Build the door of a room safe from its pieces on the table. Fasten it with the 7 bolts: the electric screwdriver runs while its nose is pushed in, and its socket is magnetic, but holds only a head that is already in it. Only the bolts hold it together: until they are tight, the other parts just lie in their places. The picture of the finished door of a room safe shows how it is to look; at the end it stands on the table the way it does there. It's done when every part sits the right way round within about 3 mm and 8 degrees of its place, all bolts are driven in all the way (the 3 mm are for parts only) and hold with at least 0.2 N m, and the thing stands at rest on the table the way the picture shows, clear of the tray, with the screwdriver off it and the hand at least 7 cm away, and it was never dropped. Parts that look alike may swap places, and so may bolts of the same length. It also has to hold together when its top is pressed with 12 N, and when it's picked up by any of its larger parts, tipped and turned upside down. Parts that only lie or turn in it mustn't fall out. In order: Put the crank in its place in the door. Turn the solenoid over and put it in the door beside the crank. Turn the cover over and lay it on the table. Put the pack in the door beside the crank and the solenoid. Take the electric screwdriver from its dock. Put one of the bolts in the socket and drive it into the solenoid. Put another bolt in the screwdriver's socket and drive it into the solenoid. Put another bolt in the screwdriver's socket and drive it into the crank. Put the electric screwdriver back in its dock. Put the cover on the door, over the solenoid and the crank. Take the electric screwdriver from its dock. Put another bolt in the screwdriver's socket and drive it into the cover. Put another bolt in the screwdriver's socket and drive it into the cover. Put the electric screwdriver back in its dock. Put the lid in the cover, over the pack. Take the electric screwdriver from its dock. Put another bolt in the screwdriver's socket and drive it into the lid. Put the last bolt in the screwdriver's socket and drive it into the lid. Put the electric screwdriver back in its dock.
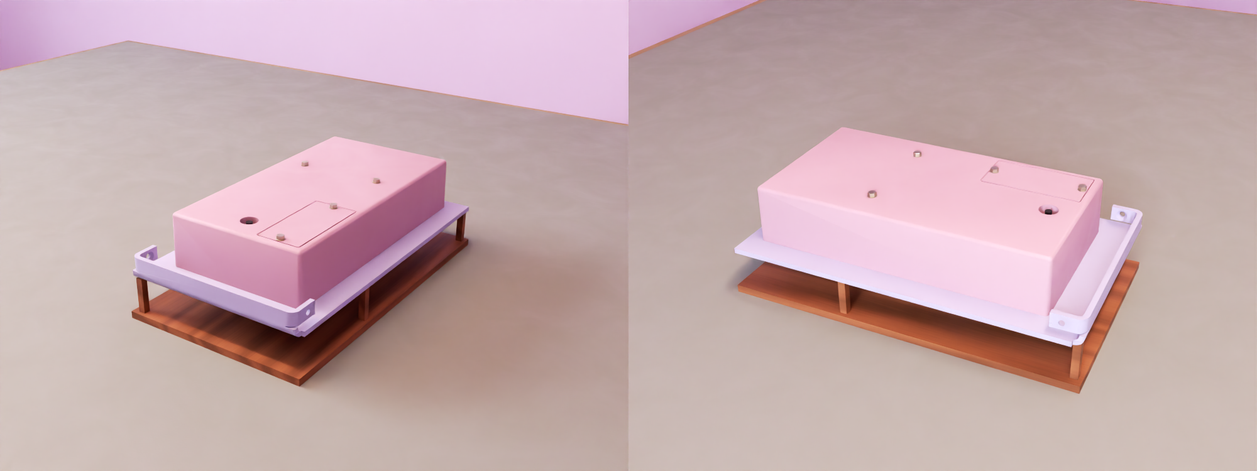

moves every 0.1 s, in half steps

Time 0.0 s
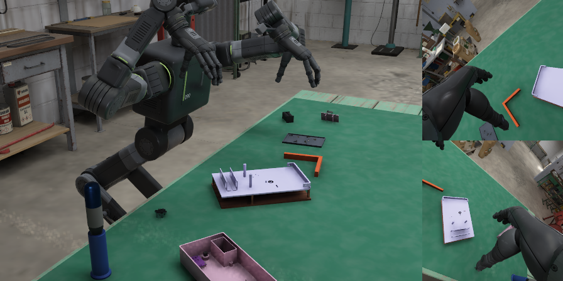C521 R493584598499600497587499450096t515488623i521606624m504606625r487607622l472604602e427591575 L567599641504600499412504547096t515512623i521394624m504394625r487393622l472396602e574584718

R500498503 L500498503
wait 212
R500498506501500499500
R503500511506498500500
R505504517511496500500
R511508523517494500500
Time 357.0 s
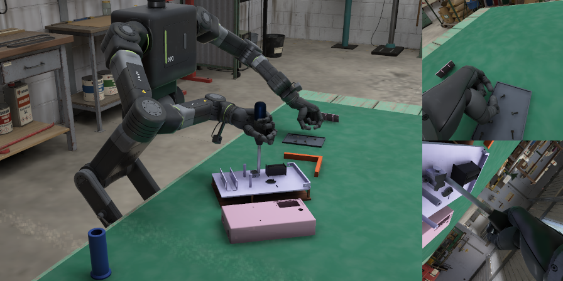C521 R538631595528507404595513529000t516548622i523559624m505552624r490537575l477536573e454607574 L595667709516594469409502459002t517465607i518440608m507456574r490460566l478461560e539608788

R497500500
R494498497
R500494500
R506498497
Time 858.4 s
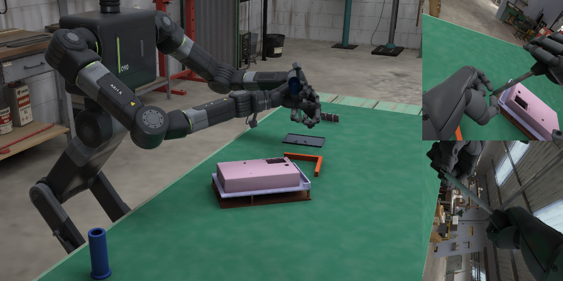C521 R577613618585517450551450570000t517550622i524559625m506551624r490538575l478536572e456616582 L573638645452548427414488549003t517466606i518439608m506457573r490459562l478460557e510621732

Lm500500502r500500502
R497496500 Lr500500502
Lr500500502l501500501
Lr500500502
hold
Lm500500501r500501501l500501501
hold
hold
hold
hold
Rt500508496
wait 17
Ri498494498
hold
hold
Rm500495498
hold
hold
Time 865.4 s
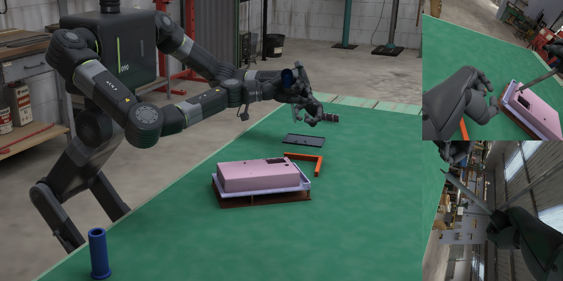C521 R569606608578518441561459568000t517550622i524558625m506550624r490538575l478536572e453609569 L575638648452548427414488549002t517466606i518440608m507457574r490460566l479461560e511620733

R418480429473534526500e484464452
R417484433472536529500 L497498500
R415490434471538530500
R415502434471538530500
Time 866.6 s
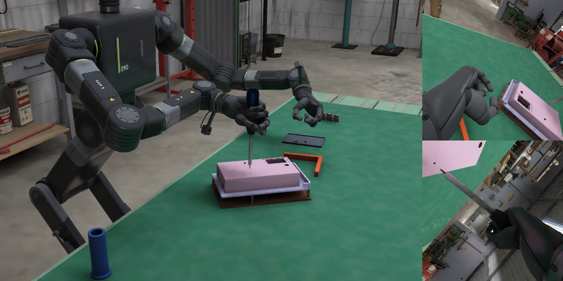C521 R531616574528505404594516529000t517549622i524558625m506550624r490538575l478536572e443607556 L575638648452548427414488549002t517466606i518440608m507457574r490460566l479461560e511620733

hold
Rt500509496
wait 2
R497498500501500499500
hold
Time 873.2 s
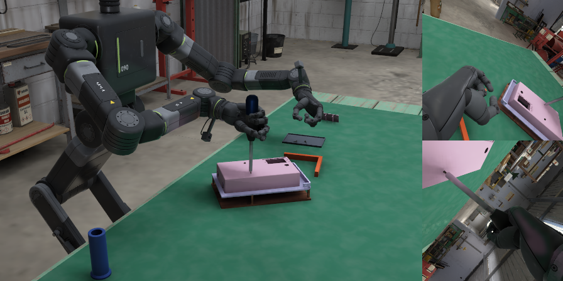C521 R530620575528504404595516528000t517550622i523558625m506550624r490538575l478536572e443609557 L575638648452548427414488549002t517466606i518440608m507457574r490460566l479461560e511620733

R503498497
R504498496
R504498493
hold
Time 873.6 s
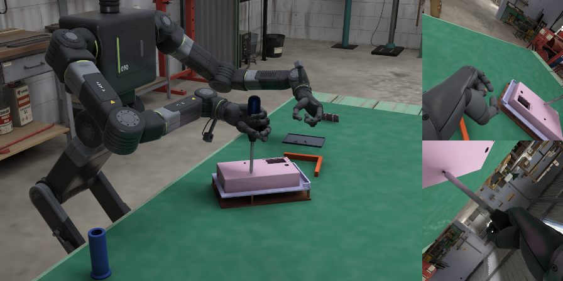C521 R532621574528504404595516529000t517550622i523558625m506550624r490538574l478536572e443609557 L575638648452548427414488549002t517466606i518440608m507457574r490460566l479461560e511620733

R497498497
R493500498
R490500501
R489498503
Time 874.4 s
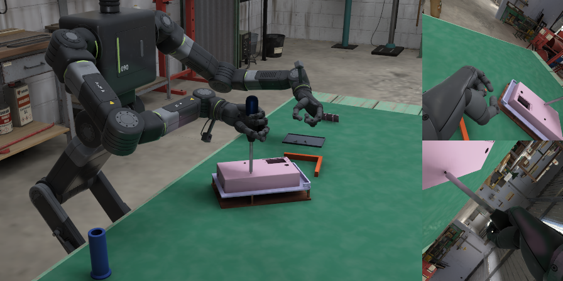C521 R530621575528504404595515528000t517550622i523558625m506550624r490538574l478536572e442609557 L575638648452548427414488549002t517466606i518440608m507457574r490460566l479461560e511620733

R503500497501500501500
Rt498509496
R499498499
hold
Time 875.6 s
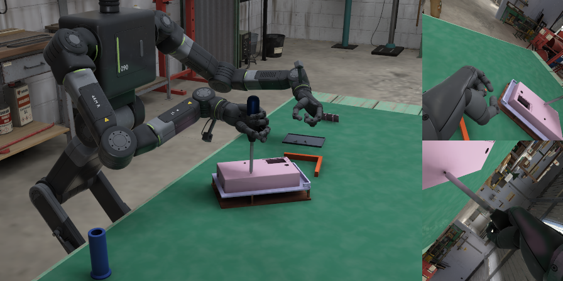C521 R531621574528504404595516528000t517550622i524558625m506550624r490538574l478536572e436625567 L575638648452548427414488549002t517466606i518440608m507457574r490460566l479461560e511620733

R503496497
R502496496
R500498497
R494498500
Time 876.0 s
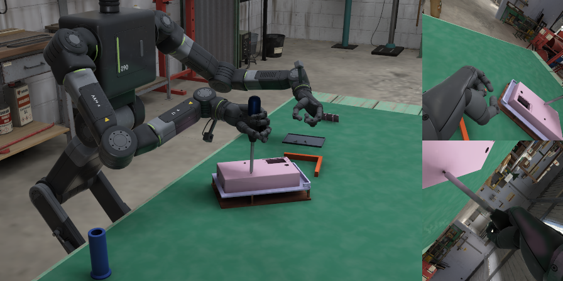C521 R532621574528504404594516529000t517550622i524558625m506550624r490538574l478536572e436625567 L575638648452548427414488549002t517466606i518440608m507457574r490460566l479461560e511620733

R489498500i498494498
R486496500
R490498498
R497498500
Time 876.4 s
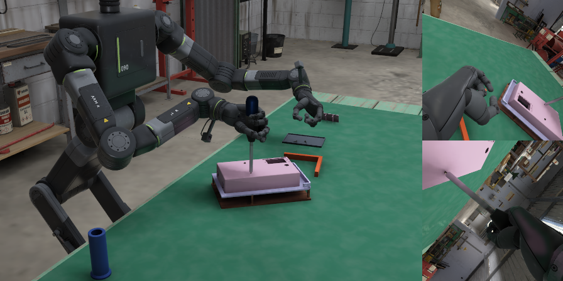C521 R530621574528504404595515528000t517550622i523558625m506550624r490538574l478536572e435625567 L575638648452548427414488549002t517466606i518440608m507457574r490460566l479461560e511620733

R504498504
R506498506
R503498506
R499498499
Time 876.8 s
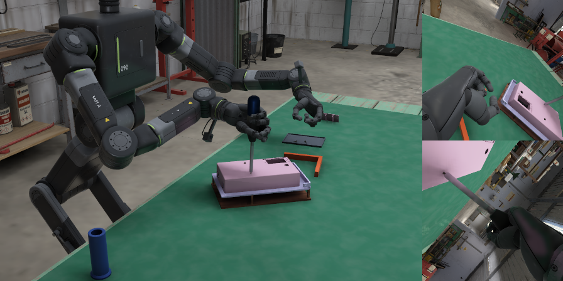C521 R531621575528504404595516528000t517550622i523558625m506550624r490538574l478536572e436625568 L575638648452548427414488549002t517466606i518440608m507457574r490460566l479461560e511620733

R496498493
R496496490
hold
R496496498
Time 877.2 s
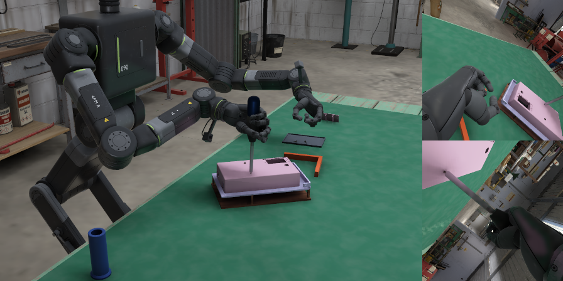C521 R531621574528505404594516529000t517550622i523558625m506550624r490538574l478536572e436625567 L575638648452548427414488549002t517466606i518440608m507457574r490460566l479461560e511620733

R490496504
R490498507
hold
R497498500
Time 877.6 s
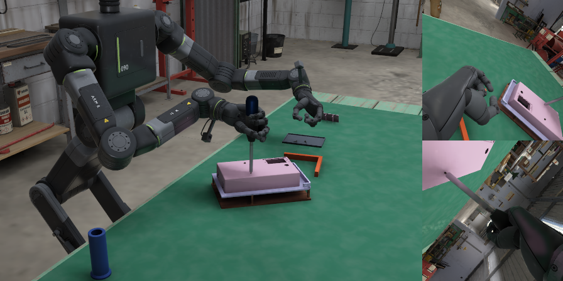C521 R530621575528504404595515528000t517550622i523558625m506550624r490538574l478536572e436625568 L575638648452548427414488549002t517466606i518440608m507457574r490460566l479461560e511620733

R501498499
R503498497
hold
hold
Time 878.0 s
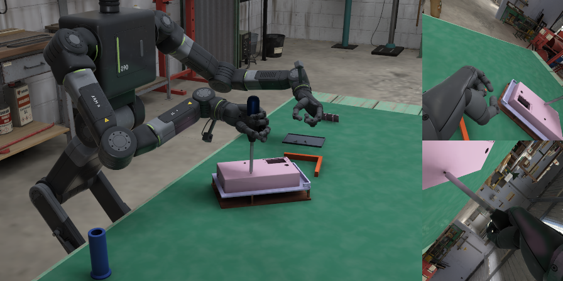C521 R531621574528504404595516528000t517550622i523558625m506550624r490538574l478536572e436625568 L575638648452548427414488549002t517466606i518440608m507457574r490460566l479461560e511620733

hold
hold
Re470570581
R497500500
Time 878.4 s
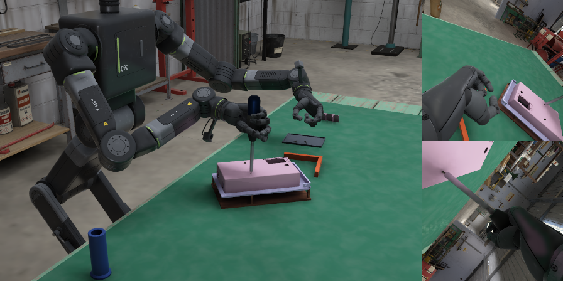C521 R531621574528505404594516529000t517550622i523558625m506550624r490538574l478536572e435628571 L575638648452549427414488549002t517466606i518440608m507457574r490460566l479461560e511620733

R493506498
R496500498
R497504497
R497506497
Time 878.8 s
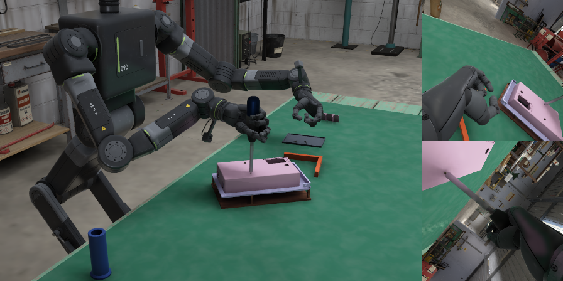C521 R531621574528505404595515529000t517550622i523558625m506550624r490538574l478536572e432634578 L575638648452548427414488549002t517466606i518440608m507457574r490460566l479461560e511620732

hold
hold
R499504499
hold
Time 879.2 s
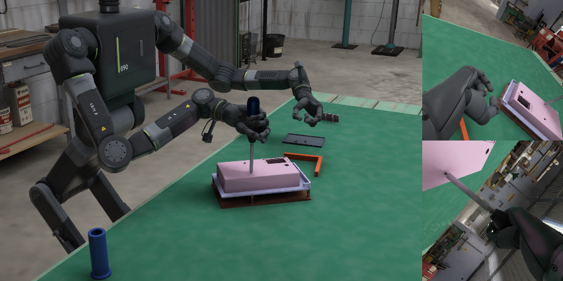C521 R531622574528505404595515529000t517550622i523558625m506550624r490538574l477536572e432634578 L575638648452548427414488549002t517466606i518440608m507457574r490460566l479461560e511620732

R497506500
hold
R497504500
hold
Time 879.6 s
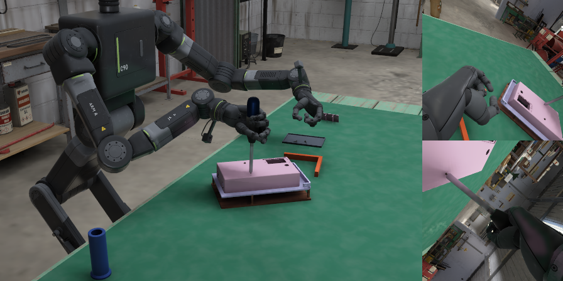C521 R531622574528505404594516529000t517550622i523558625m506550624r490538574l477536572e432634578 L575638648452548427414488549002t517466606i518440608m507457574r490460566l479461560e511620732

R497504500
hold
R497506500
hold
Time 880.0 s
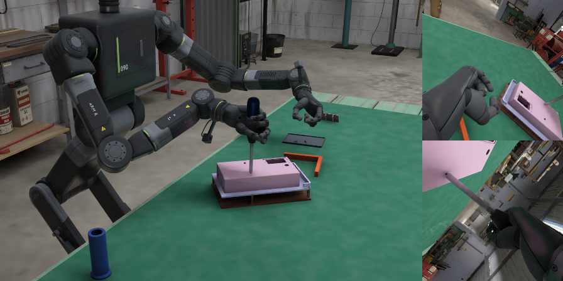C521 R531622574528505404594516529000t517550622i523558625m506550624r490538574l477536572e432634578 L575638648452548427414488549002t517466606i518440608m507457574r490460566l479461560e511620732

hold
Ri499494498
hold
hold
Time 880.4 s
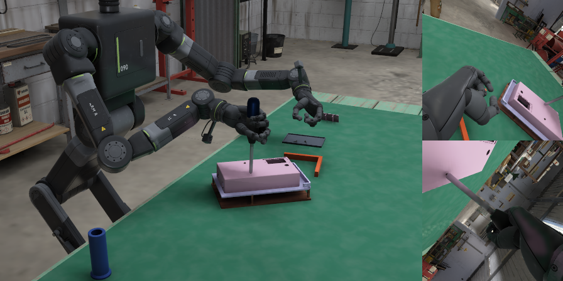C521 R531622574528505404594516529000t517550622i524558625m506550624r490538574l477536572e432634578 L575638648452548427414488549002t517466606i518440608m507457574r490460566l479461560e511620732

R497506500
hold
hold
hold
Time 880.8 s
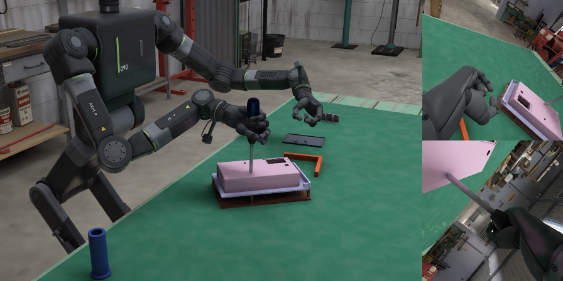C521 R531622574528505404594516529000t517550622i524558625m506550624r490538574l477536572e432634578 L575638648452548427414488549002t517466606i518440608m507457574r490460566l479461560e511620732

hold
hold
R497506500
hold
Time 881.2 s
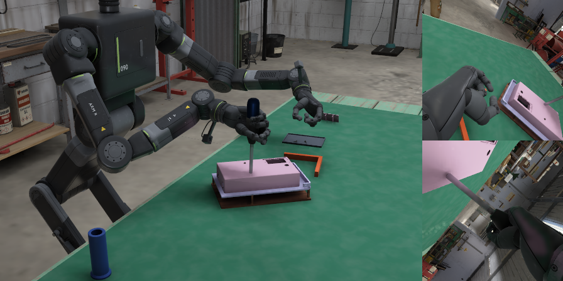C521 R531623574528505404594516529000t517550622i524558625m506550624r490538574l477536572e432634578 L575638648452548427414488549002t517466606i518440608m507457574r490460566l479461560e511620732

hold
hold
hold
R499506499
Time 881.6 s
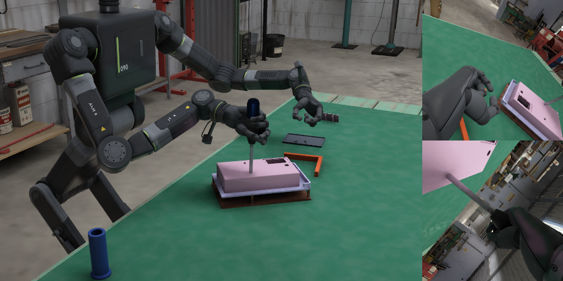C521 R531623574528505404594516529000t517550622i524558625m506550624r490538574l477536572e431634578 L575638648452548427414488549002t517466606i518440608m507457574r490460566l479461560e511620732

hold
hold
R497504500
hold
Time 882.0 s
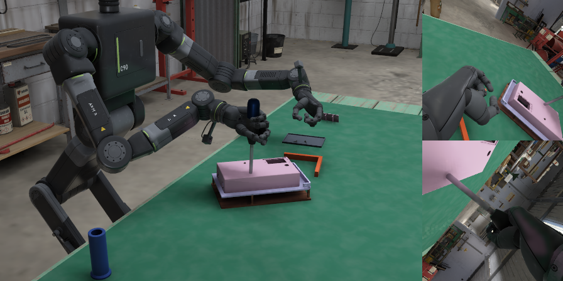C521 R531623574529505404594516529000t517550622i524558625m506550624r490538575l477536573e431634578 L575638648452548427414488549002t517466606i518440608m507457574r490460566l479461560e511620732

hold
hold
hold
hold
Re475554607
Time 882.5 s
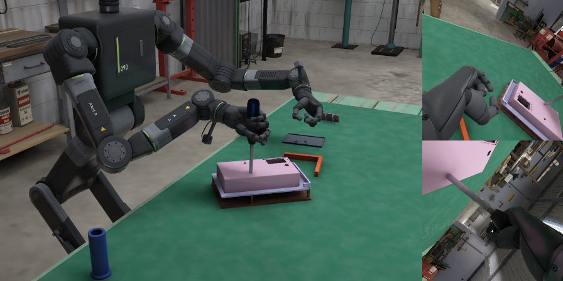C521 R531623574528505404594516529000t517550622i524558625m506550624r490538575l477536572e431634578 L575638648452548427414488549002t517466606i518440608m507457574r490460566l479461560e511620732

hold
R494502500
R499488499e505492487
R500486497e509488478
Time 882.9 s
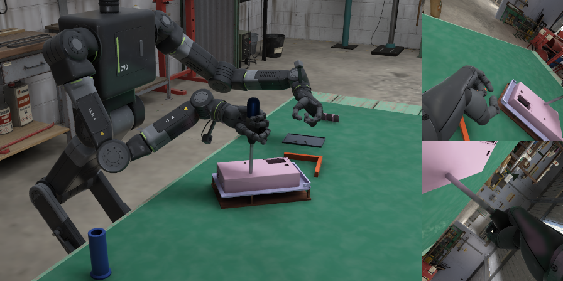C521 R531622574529505404594516529000t517550622i524558625m506550624r490538575l477536572e429640590 L575637649452548427414488549002t517466606i518440608m507457574r490460566l479461560e511620733

R500480497
R499478499e510492485
hold
hold
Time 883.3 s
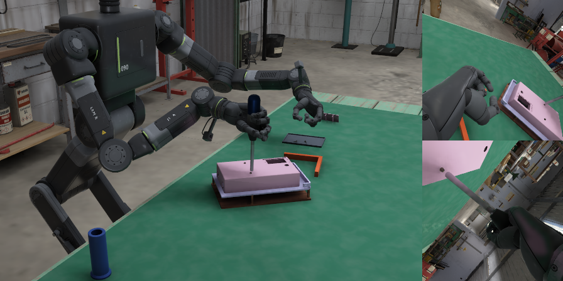C521 R531620574528504404595516529000t517550622i524558625m506550624r490538575l478536572e430639587 L575638648452548427414488549002t517466606i518440608m507457574r490460566l479461560e511620733

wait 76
Rt500510496
hold
hold
hold
hold
hold
hold
hold
hold
hold
hold
hold
hold
hold
R496492498
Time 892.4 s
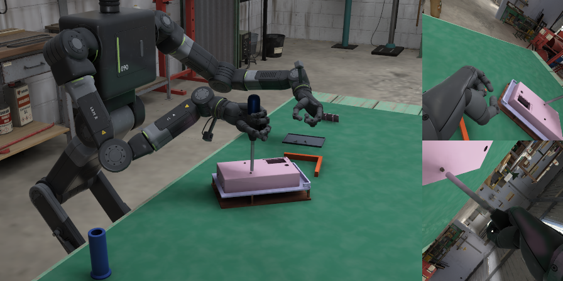C521 R531620574528504404595516528000t517550622i524558625m506550624r490538574l478536572e430639587 L575638648452548427414488549002t517466606i518440608m507457574r490460566l479461560e511620733

R496480498e507492487
R497462497e518480472
R503442497497498497500
R506424492492494494500e528464457
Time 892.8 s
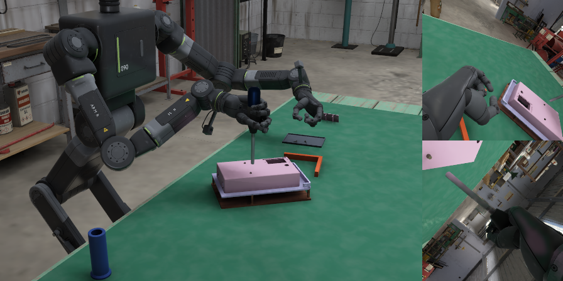C521 R532612573529502404594515529000t517550622i524558625m506550624r490538574l478536572e433636583 L575638648452548427414488549002t517466606i518440608m507457574r490460566l479461560e511620733

R506410483486490491500e523454434
R504400469479486490500e507458429
R500400453472482488500
R496404443466478488500
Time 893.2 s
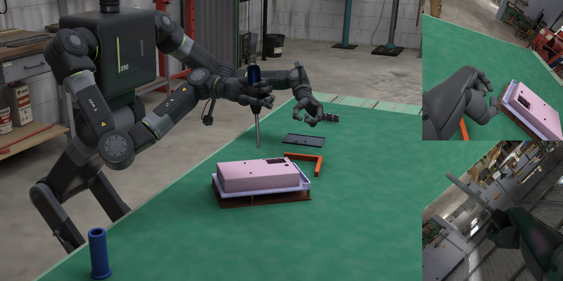C521 R534593567538484409592514536000t517550622i524558625m506550624r490538574l478536572e435628571 L575638648452548427414488549002t517466606i518440608m507457574r490460566l479461560e511620733

R492412433463476491500
R486422425463474496500
R478436413465478501500
R468452403470482506500
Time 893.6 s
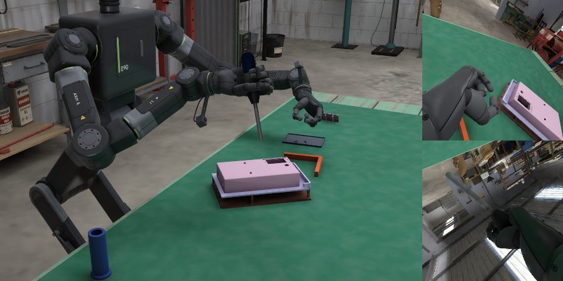C521 R531579552551462423586522546000t517550622i524558625m506550624r490538574l478536572e424618553 L575638648452548427414488549002t517466606i518440608m507457574r490460566l479461560e511620733

R457466397479488509500
R447474396484494512500
R440482400490498513500
R436484404495502513500
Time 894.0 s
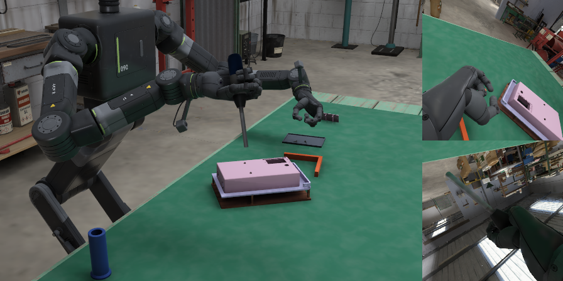C521 R523575534557458429582533546000t517550622i524558625m506550624r490538574l478536572e406605539 L575638648452548427414488549002t517466606i518440608m507457574r490460566l479461560e511620733

R430490409498504513500
R424492415503508511500
R420496419504510510500
R418496423508510509500
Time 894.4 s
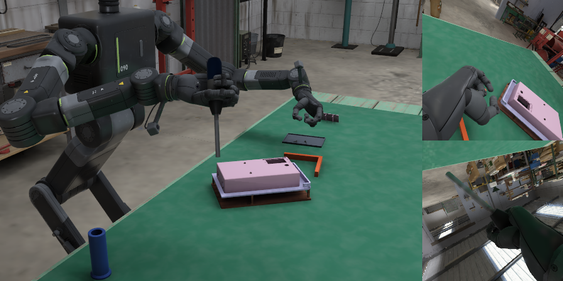C521 R509574517557462427582539543000t517550622i524558625m506550624r490538574l478536572e389594534 L575638648452549427414488549002t517466606i518440608m507457574r490460566l479461560e511620733

R417502427510510507500
R414506433513512507500
R412512437514514506500
R411514441515514505500
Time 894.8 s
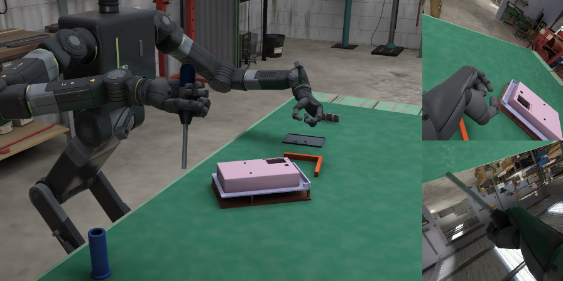C521 R490576502552471419583539539000t517550622i524558625m506550624r490538574l478536572e372582535 L575638648452549427414488549002t517466606i518440608m507457574r490460566l479461560e511620732

R405518444516514502500
R403520451517514500500
R401522457520514500500
R399528461521514499500
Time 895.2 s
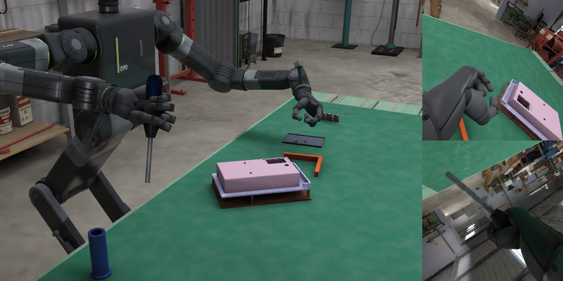C521 R471581492545481413586536536000t517550622i524558625m506550624r490538574l478536572e358563539 L575637648452549427414488549002t517466606i518440608m507457574r490460566l479461560e511620732

R400534468523514498500
R400544471524516493500t499510495
R404552475526516492500
R409560480526514492500
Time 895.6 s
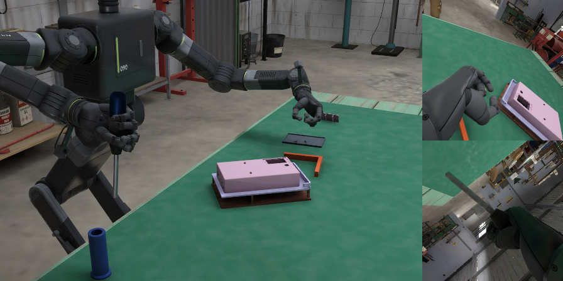C521 R452591486535493407591527532000t517550622i524558625m506550624r490538574l478536572e348552547 L575637648452549427414488549002t517466606i518440608m507457574r490460566l479461560e511620732

R415566484523512492500t499509496
R428572491523510492500
R446574499520510492500
R465566503516508493500
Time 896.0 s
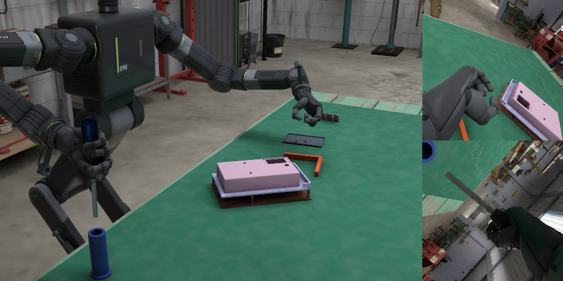C521 R438606484529504404594517529000t517550622i524558625m506550624r490538574l478536572e343554551 L574637648452549427414488549002t517466606i518440608m507457574r490460566l479461560e511620732

R483548502
R494528503
hold
R500500503
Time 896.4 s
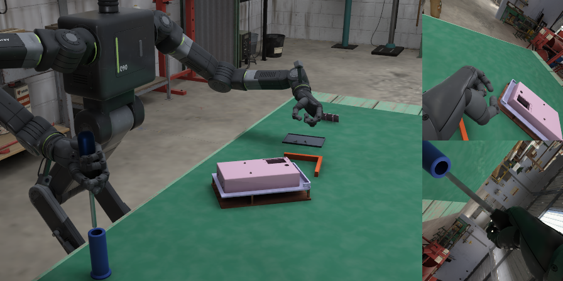C521 R437612485528505404595516528000t517550622i524558625m506550624r490538574l478536572e344556550 L575637648452549427414488549002t517466606i518440608m507457574r490460566l479461560e511620732

hold
hold
hold
R501496501
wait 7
R501498501
R501504501
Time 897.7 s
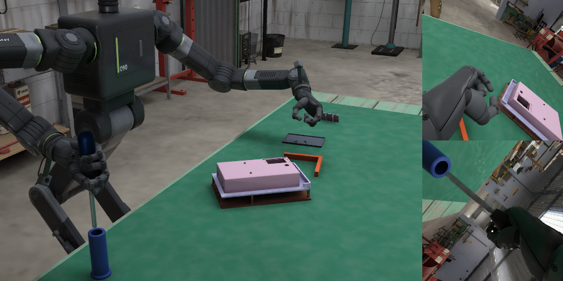C521 R437612484528505404595516528000t517550622i524558625m506550624r490538574l478536572e344556550 L575637648452549427414488549002t517466606i518440608m507457574r490460566l479461560e511620732

R501514501
R500522503
R499528501
R500536503501500501500
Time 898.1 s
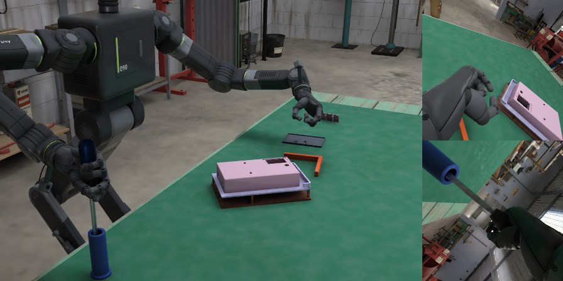C521 R437617484528505404595516528000t517550622i524558625m506550624r490538574l478536572e345557548 L575637648452549427414488549002t517466606i518440608m507457574r490460566l479461560e511620732

R500546503
R500560503
R500566503
R501560501
